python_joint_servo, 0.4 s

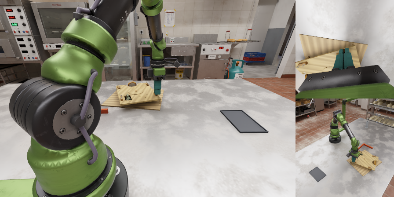R joints 35 40 19 87 -32 63 -127, 447 -186 58, 1 0 -100, -99 -13 -1, 6. Camera -174 -122 314, 90 -2 -43, -3 -100 -1
arm.servo_j([0.619, 0.706, 0.326, 1.527, -0.559, 1.102, -2.214])
arm.gripper.move(0.006)

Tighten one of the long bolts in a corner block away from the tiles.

arm.servo_j([0.530, 0.689, 0.191, 1.534, -0.449, 1.095, -1.663])
arm.gripper.move(0.005)
